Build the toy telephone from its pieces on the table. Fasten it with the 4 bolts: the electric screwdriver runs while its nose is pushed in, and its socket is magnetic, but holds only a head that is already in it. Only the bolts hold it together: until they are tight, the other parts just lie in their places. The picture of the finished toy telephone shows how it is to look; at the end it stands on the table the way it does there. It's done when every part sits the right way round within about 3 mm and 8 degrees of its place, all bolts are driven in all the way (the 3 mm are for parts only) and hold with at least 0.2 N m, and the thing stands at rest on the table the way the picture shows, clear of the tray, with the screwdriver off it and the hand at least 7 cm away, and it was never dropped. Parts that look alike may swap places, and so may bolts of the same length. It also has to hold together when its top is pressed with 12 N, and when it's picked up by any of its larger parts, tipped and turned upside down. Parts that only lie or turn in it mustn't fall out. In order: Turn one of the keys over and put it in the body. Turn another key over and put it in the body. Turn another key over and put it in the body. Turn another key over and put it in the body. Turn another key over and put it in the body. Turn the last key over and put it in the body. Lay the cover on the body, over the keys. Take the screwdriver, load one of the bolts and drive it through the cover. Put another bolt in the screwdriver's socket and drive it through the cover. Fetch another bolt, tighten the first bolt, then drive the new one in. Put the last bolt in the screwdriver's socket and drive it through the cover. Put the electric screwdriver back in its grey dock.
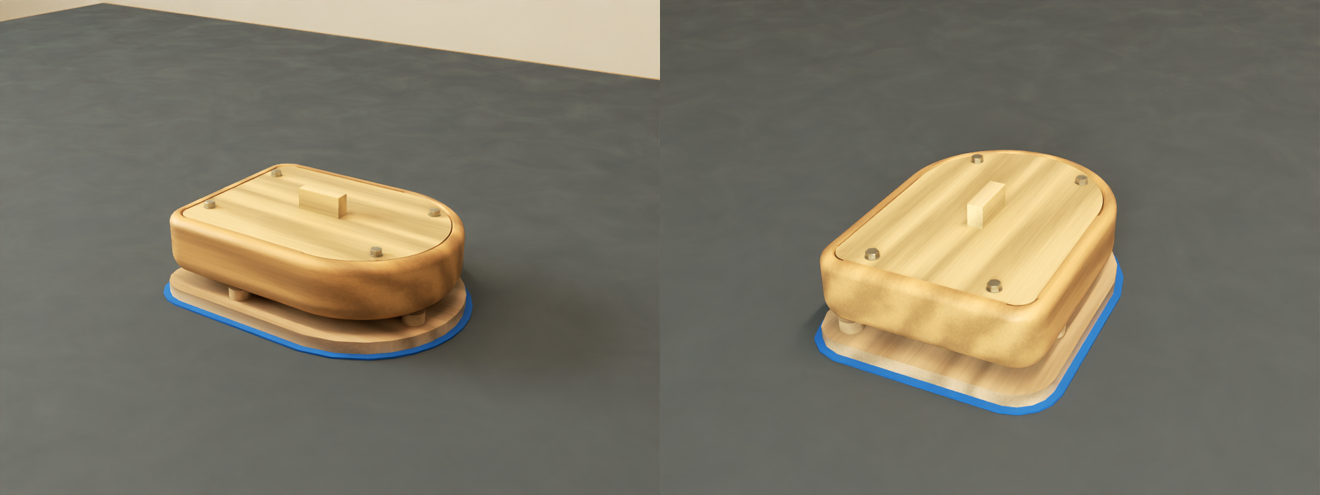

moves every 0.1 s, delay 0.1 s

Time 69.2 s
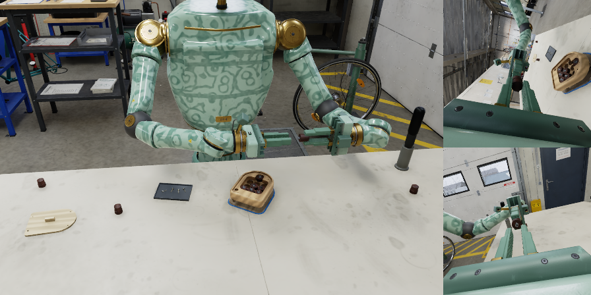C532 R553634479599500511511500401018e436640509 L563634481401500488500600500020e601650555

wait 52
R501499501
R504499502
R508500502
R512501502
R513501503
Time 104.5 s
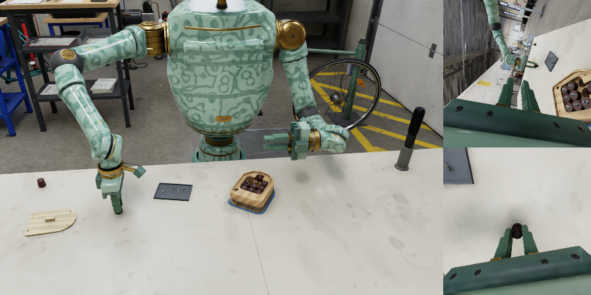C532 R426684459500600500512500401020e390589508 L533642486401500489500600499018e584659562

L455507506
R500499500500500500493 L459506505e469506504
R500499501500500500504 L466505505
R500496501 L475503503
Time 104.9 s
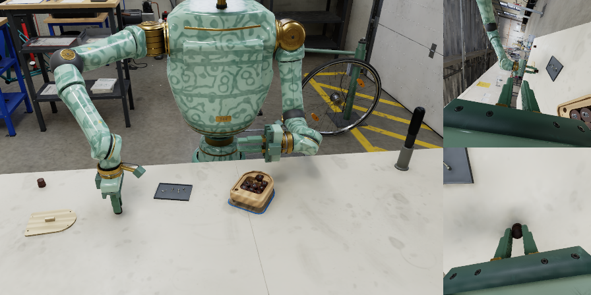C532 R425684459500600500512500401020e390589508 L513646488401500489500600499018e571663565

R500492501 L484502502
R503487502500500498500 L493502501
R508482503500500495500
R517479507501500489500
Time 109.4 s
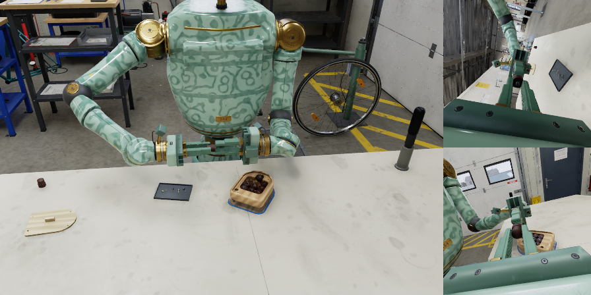C532 R495648487599500511511500401020e387620522 L498648488401500489500600499018e560663564

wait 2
L499499500
hold
L499499500500500500497
R502500501500500500514 L499499500500500500504
R502500502500500500512
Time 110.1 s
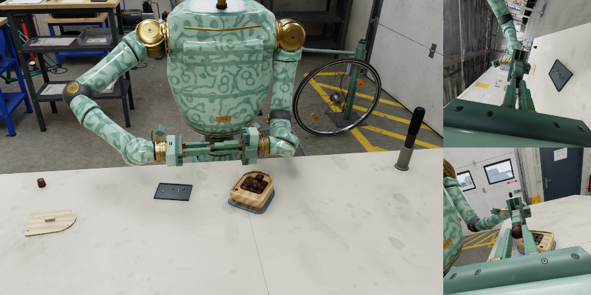C532 R494648487599500511511500401020e387620522 L498648487401500489500600500007e559663564

hold
hold
hold
R496499499
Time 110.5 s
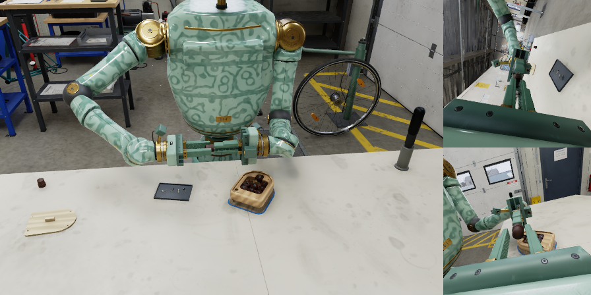C532 R495648488599500511511500401032e387620522 L497648487401500489500600500007e559663564

R490500499500500501506
R481501499500500503500 L502501501500500496500
R472503500499500506500 L506503501501500491500
R464505501499500510500 L510506500502500485500
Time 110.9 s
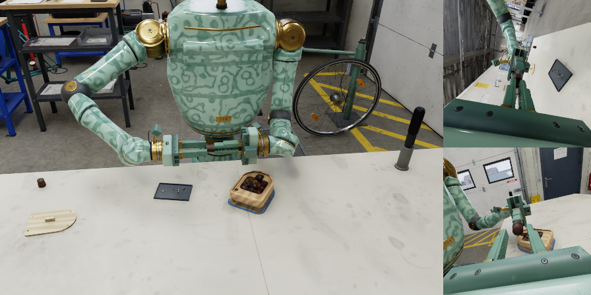C532 R490648487599502511511500401038e385618523 L498648487401503489503600500007e560663564

R457507501498500513500 L514508499502500479500e523496487
R451509501498499515500 L518511500503500473500
R448510502498499517500 L521512500503500470500
R448510502498500518500 L523512500503501468500e534484469
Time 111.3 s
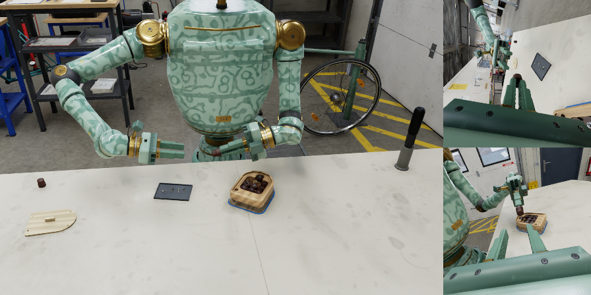C532 R471651487597521511511499401038e376607530 L504652487406534489533594504007e571661558

R448510502498500519500 L523512500504501468500
R447510502498499519500 L524511500504500468500
R446510502498499518500 L526510500504500468500e524470463
R446510502498500519500 L527509500504500467500
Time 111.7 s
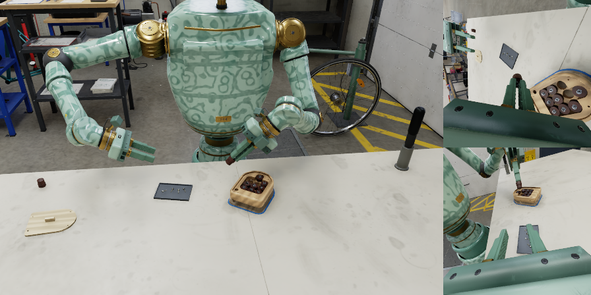C532 R448656488588547509511499401038e370597540 L514657487433574492574567508007e585652544

R446510502498500519500 L527508500504500468500
R446509501498500518500 L526509499504500470500e509466466
R447507502498500519500 L524509499504500473500
R447507503498499519500 L518510500503500479500
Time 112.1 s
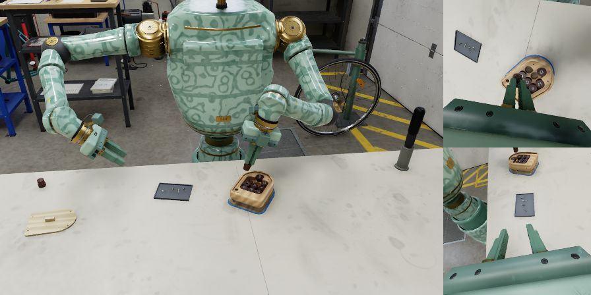C532 R424660489572569507511499401038e367591548 L526662487476597497597524511007e592637528

R446508503498499519500 L512511501502500486500
R445508502499500519500 L505510501501500493500
R443506501498500519500 L501508501
R443506502498500518500 L500504501
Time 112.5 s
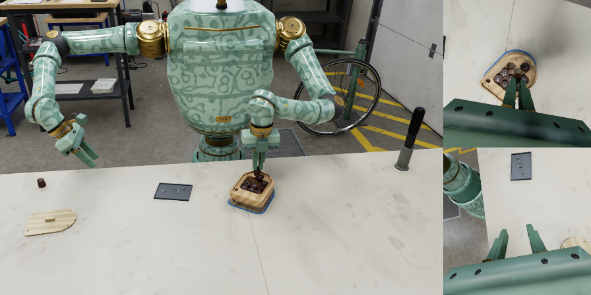C532 R400664490549587505511500401038e365588553 L532667487500600500599500511007e592631522

R443506503498500519500 L500501501500500500500
R445507503498500519500
R447507503498500519500
R452506502498499517500
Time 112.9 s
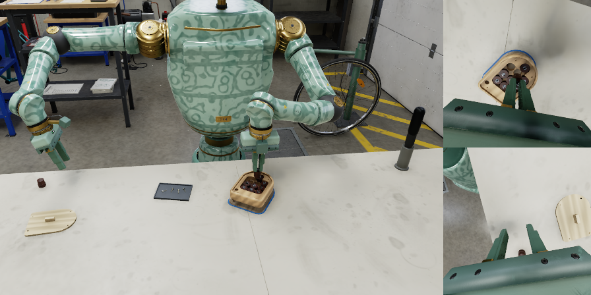C532 R375667491524597502511499401038e365585556 L532668487500600500599500511007e592631523

R459505500498499514500
R470504499499500511500
R480502499499500507500
R490500500499500504500
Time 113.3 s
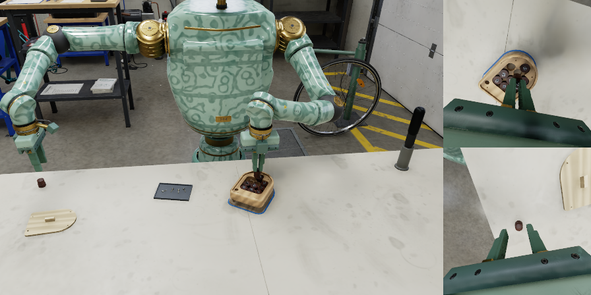C532 R357669491503600500512500401038e365585557 L532668487500600500599500511007e592631523

hold
R501500500
hold
hold
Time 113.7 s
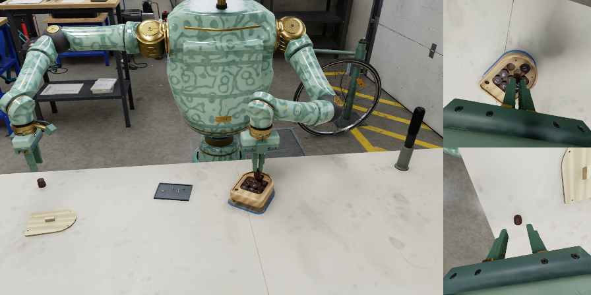C532 R354669491500600499512499401038e365585557 L532668487500600500599500511007e592631523

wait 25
R500501500 L500501500
R499505500 L500504500
R499510500 L500508500
R500516500 L500512500
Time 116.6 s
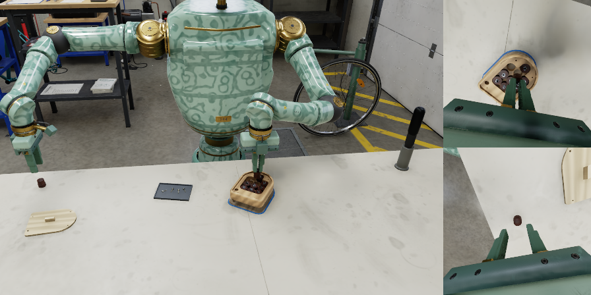C532 R354670491500600499512499401038e365585556 L532669487500600500599500511007e591632523

R500520500 L501514500
R499520500 L501513500
R499517499500500500500 L500511500
R499514500 L500509500
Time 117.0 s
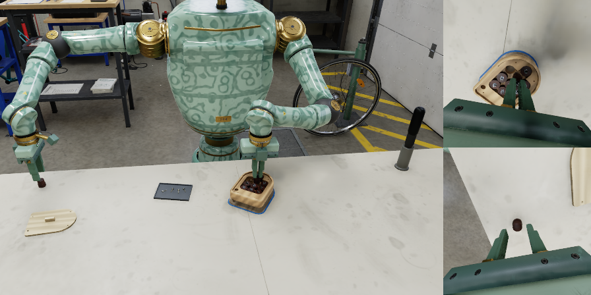C532 R354679491500600499512499401038e365588553 L532675487500600500599500511007e590636526

R500511501 L500506500
R500508501 L500508500e497508506
R501505500500500500478 L500509500500500500515
L500509500500500500506
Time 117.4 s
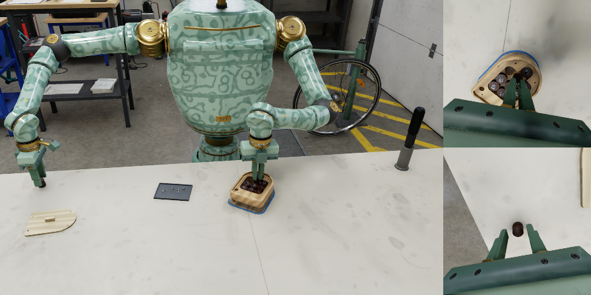C532 R354684491500600499512499401038e366590551 L532676486500600500599500511007e590637527

hold
R500499499500500500493 L500502500
hold
hold
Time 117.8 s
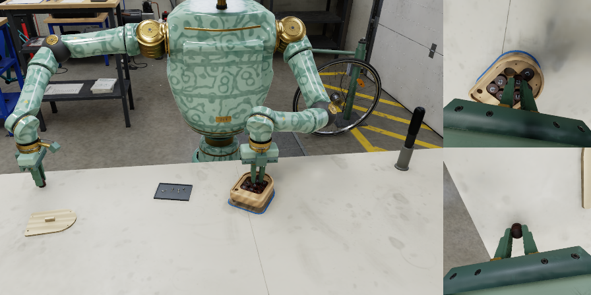C532 R354684491500600500512500401020e366590551 L532679486500600500599500511013e589639528

L500498500
L499494500
R500498501 L497490500500500502505
R500494501 L494486499499500507500
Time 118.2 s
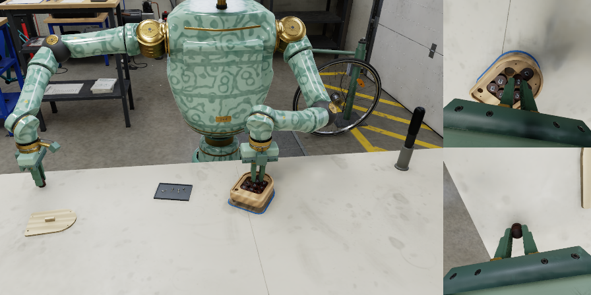C532 R354684491500600500512500401020e366590551 L532677486500600500599500511013e589638528

R502489500500500499500 L488483496498500513500
R507484499500500498500 L481482494498500520500
R515481498501500495500 L476482493498500526500e494519518
R527481496501500491500 L473483491497500530500
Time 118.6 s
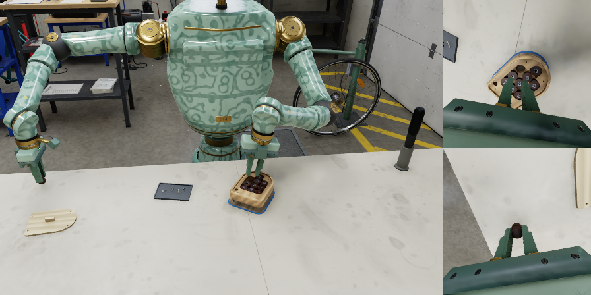C532 R355680491501600499512499401020e365589552 L526670485480598498597520511018e590639529

R538484494502500487500 L471484490496500532500
R546487494502500484500 L471484489495500533500
R552489493502500482500 L472483489495500533500e476523524
R555490492502500481500 L472482489496500533500
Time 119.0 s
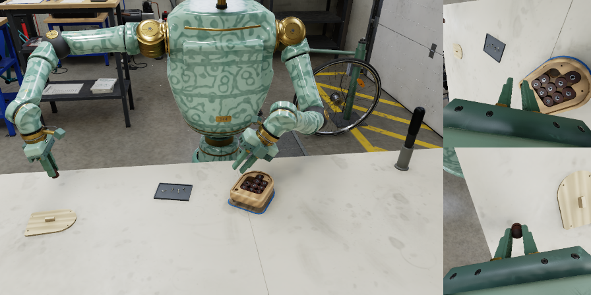C532 R371673488519598502511500401020e365588552 L514663480437578494577563508018e585649539

R556491491502500480500 L473481489496499533500
R556491491502500480500 L474480490496499533500e467514517
R556490492502500480500 L476481491496499532500
R556489493502500481500 L480483492497499528500
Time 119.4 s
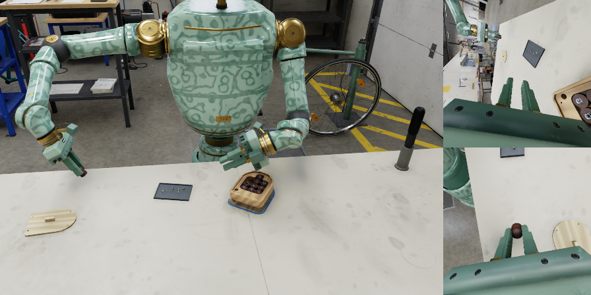C532 R395669484546589505511500401020e367591548 L502654475408537490537593504018e572657547

R556489493502500481500 L484486494497500522500
R555488492502500481500 L490490497498500515500
R555488492502500480500 L494494499499500509500
R555488491502500480500e509513482
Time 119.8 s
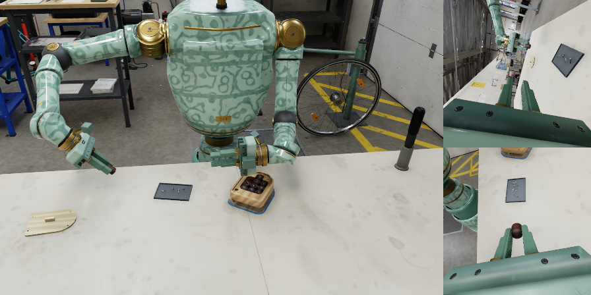C532 R420664481569572508512500401020e369596542 L495648472401503489503600500018e561658549

R555488491502501481500
R554487491502501481500
R554487492502500481500
R554486492502500481500 L500499500
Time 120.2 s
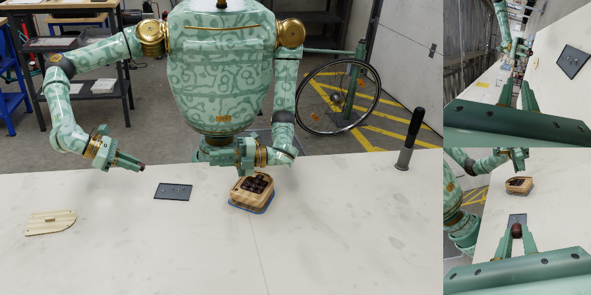C532 R444658477587549510512500401020e373603534 L494648472401500489500600499018e560658549

R554485492502501481500
R553485491502501481500e520524481
R549487491502501482500
R543489492501501484500
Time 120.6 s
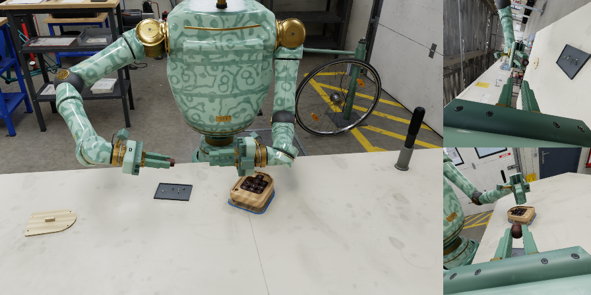C532 R468652474597522512512500401020e381613526 L494647472401500489500600499018e560658549

R534492494501501487500
R523495496501501491500
R513497498501501495500
R505498500500500498500
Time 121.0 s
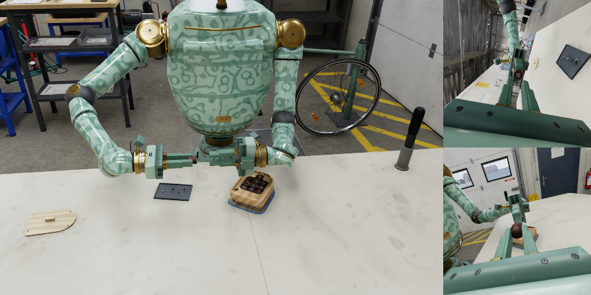C532 R483648471599502511511500401020e390622521 L494647472401500489500600499018e560658549

hold
hold
R500500500
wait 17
L497499500
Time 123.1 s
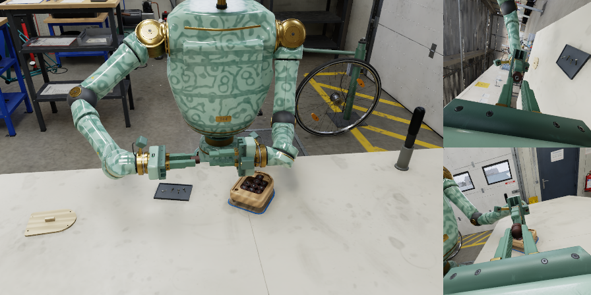C532 R484648471599500511511500401020e391623520 L494648472401500489500600499018e560658549

L493499499
L489499499
L488499498e488499499
L489499498
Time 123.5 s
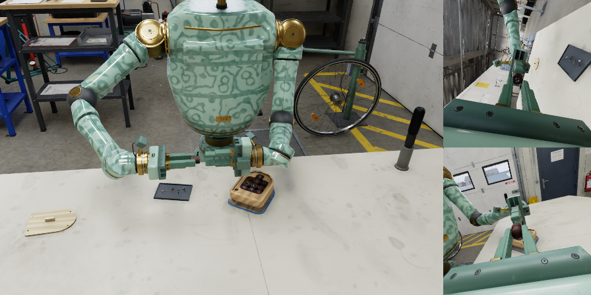C532 R484648471599500511511500401020e391623520 L491647472401500489500600499018e558658548

L490499499
L493500500
L496500500500500500488
hold
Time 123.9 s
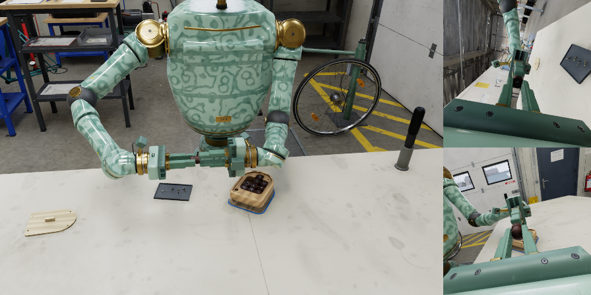C532 R484648471599500511511500401020e391623520 L487647471401500489501600499016e555657547

R501500501500500500504
R502500501 L499499501
L499499501500499501497
L499499501500500501504
R501499501500500500514 L498499501500500500500
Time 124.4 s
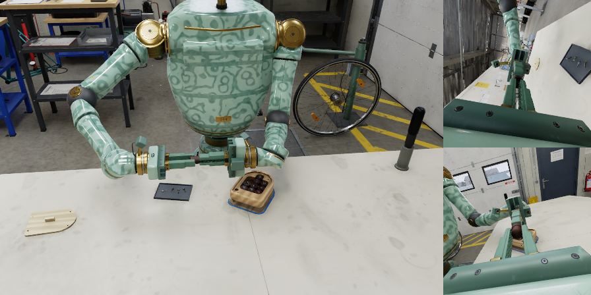C532 R484648471599500511511500401020e390623520 L487648471401500489500600499007e554657548

R501500501500500500512
L500499500
R497500500
R491500499 L501500501500500499500
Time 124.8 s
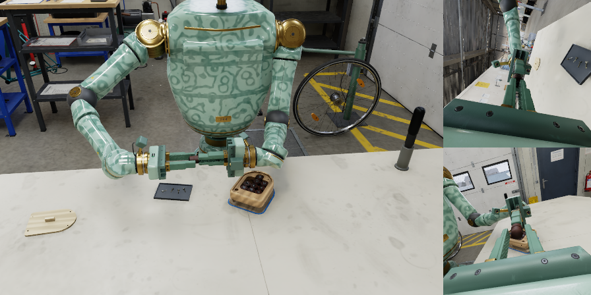C532 R484648471599500511511500401032e391623520 L486647471401500489500600499007e554657548

R482502498500500503500 L503501503500500496500
R474504496499500507500 L507504504501500491500
R465507493498499512500 L512507506502500484500
R460510492497499516500 L518510508503500478500
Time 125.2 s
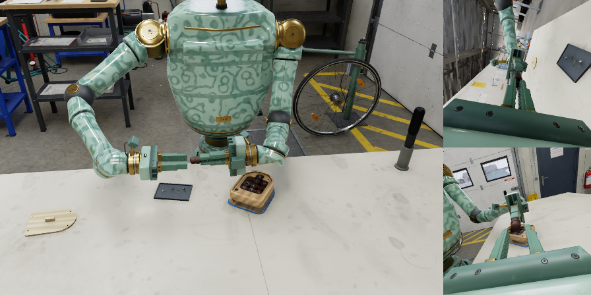C532 R476649470599505511511500401032e388620522 L488648472401507488507600500007e557658548

R457512491497499519500e487475501 L522511511503501473500e532495491
R455514490497499521494 L526511513503501470500
R454513489496499522500 L527511514504501468500
R452513489496498523500 L527512515504501467500e531482477
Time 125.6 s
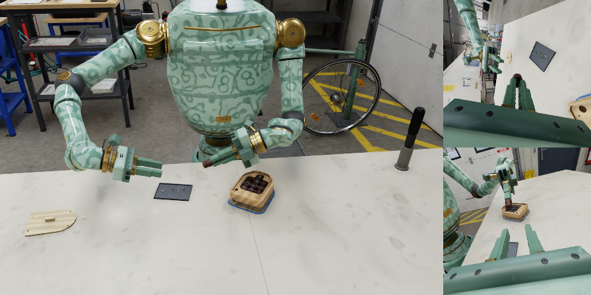C532 R457654465594533511513498401028e382610522 L497653476412545489545589505007e571656544

R451513490497498523500 L528511515504501467500
R450512491497499523500 L530510514504501467500
R449512492496499523500 L531509514504500467500
R449513493496498522500 L531509514504500468500e516467471
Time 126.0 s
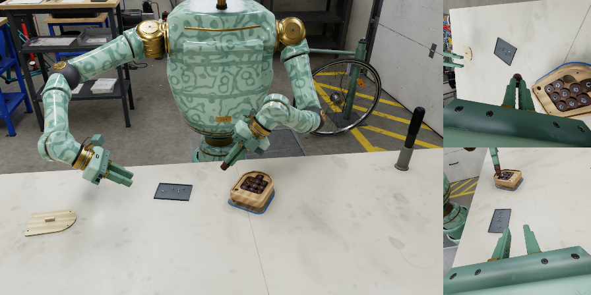C532 R435660461577563510515498401026e380603522 L510658483445583493582556509007e584646534

R450513491496499522500 L530510513505501470500
R450513489496499523500 L526510511504501473500
R449511490496499523500 L520511508503500479500
R449509491497499523500 L514512506502500486500e498490492
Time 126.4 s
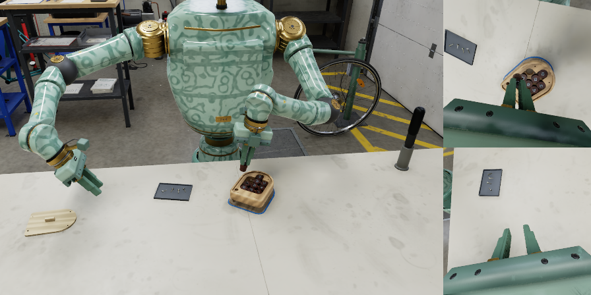C532 R413666456551585507518497402026e379599522 L523663488486599498598514511007e590632523

R448509490497498523500 L507510504501500493500
R450509489496498523500 L502508502501500497500
R456507489496499520500 L501504501
R464505491497499517500 L500501501
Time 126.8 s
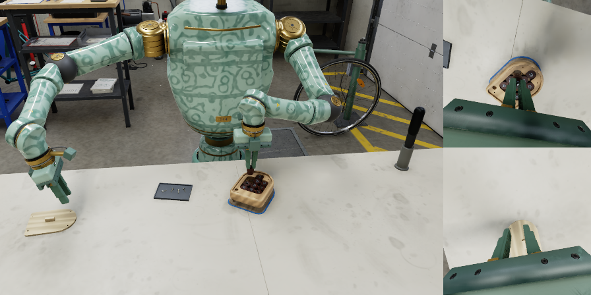C532 R390670452520598503520499402026e380596520 L526668490500600500599500511007e589630521

R475504494498499513500
R485503495498499508500
R493502497
hold
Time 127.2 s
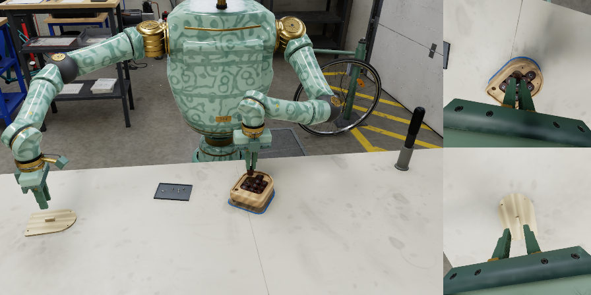C532 R377672449501600500521500402026e381596518 L526668490500600500599500511007e589630521

hold
hold
hold
R500499501
hold
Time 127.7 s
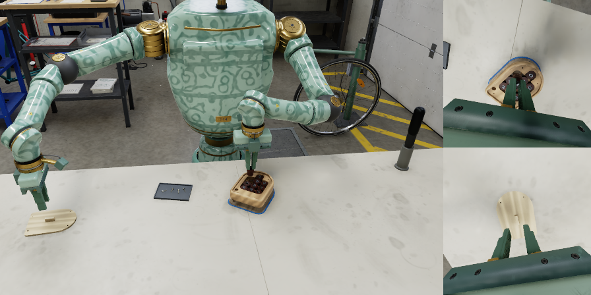C532 R377672449500600499521499402026e381597518 L526668490500600500599500511007e589630521

hold
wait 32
R500502500 L500501500
R501506500 L500505500
R501511501 L500509500
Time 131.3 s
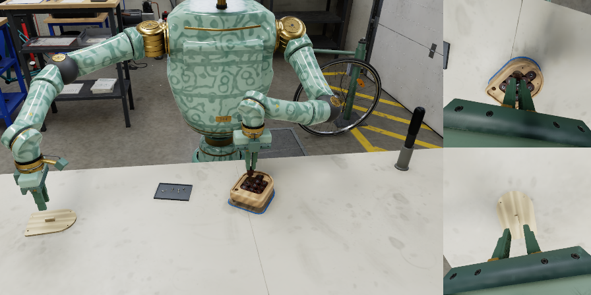C532 R377673449500600499521499402026e382597518 L526669490500600500599500511007e589631521

R501517501 L500512500
R501520501 L500513499
R501520500 L500512499
R501517500 L500510500e496511508
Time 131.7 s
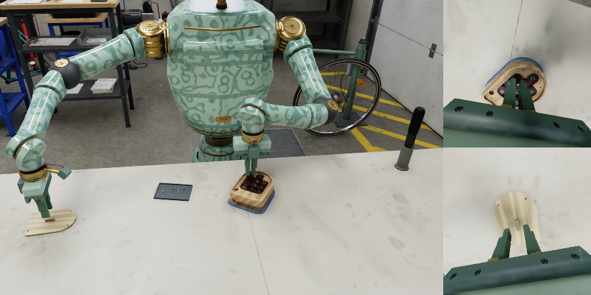C532 R377681449500600500521500402026e383600517 L526674489500600501599500511007e588634523

R500514500 L501509501
R500510500 L501507501
R500506499 L500508500
R500502500 L500503500
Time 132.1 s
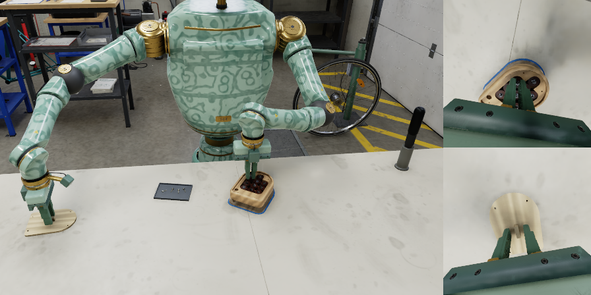C532 R378687449500600500521499402026e386604515 L527678489500600500599500511007e587638526

L500500501
hold
R500500500500500500474 L500500500500500500514
L500500500500500500506
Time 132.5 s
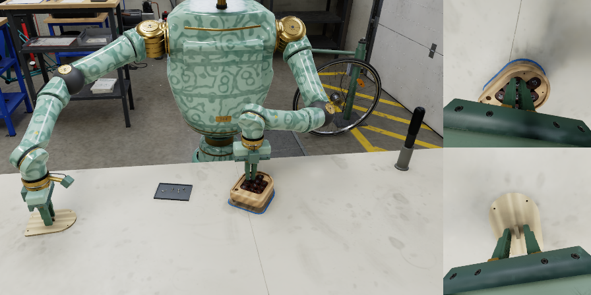C532 R378687449500600499521499402021e386604515 L527678489500600500599500511007e587638526

hold
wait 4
L500497501
L501494501500500500540
R500497501 L505489502500500500540
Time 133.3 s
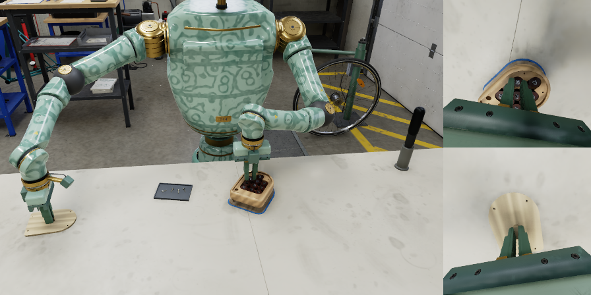C532 R378687449500600499521499402007e386604515 L526678489500600500599500511013e587638526

R500495501 L511483503500500500540
R502490502 L519478505500500500515
R505484503 L527477507
R510479504 L536477509e534484508
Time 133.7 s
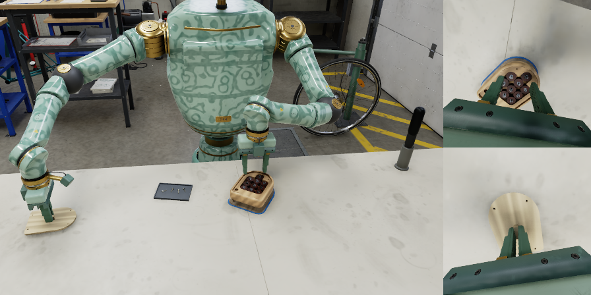C532 R378685449500600500521499402007e385603516 L531671490500600500599500511058e593633525

R517475505 L544478510
R525474507500499500500 L546479510
R531476510501498500500e492485508 L546479511e538481521
R536481513501496500500 L545479511
